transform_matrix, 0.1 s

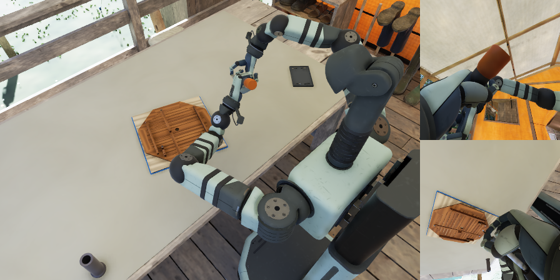R 582 -116 220, 47 82 -33, -49 -7 -87, 0, tips 15 32 90, 16 44 91, 6 37 58, -8 34 52. L 441 -114 304, -36 -92 18, -54 5 -84, 0, tips 29 -53 87, 17 -31 58, 4 -30 57, -8 -28 52. Base. Camera -74 531 994, 48 -39 -79, -66 -75 -4
right matrix: 0.732 -0.490 0.472 0.582 -0.574 -0.071 0.816 -0.116 -0.366 -0.869 -0.333 0.220; gripper: 0.000; thumb: 0.015 0.032 0.090; index: 0.016 0.044 0.091; middle: 0.006 0.037 0.058; ring: -0.008 0.034 0.052
left matrix: -0.764 -0.539 -0.356 0.441 0.394 0.048 -0.918 -0.114 0.512 -0.841 0.175 0.304; gripper: 0.000; thumb: 0.029 -0.053 0.087; index: 0.017 -0.031 0.058; middle: 0.004 -0.030 0.057; ring: -0.008 -0.028 0.052
base: 0.000 0.000 0.000

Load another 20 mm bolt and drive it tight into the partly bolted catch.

right matrix: 0.732 -0.490 0.472 0.584 -0.574 -0.071 0.816 -0.117 -0.366 -0.869 -0.333 0.218; thumb: 0.015 0.034 0.090; index: 0.016 0.042 0.091; ring: -0.008 0.034 0.051
left matrix: -0.765 -0.537 -0.356 0.441 0.392 0.052 -0.919 -0.114 0.512 -0.842 0.171 0.304; gripper: 0.001; thumb: 0.028 -0.055 0.085; index: 0.018 -0.038 0.047; middle: 0.004 -0.040 0.049; ring: -0.009 -0.038 0.045
base: 0.000 0.000 0.001
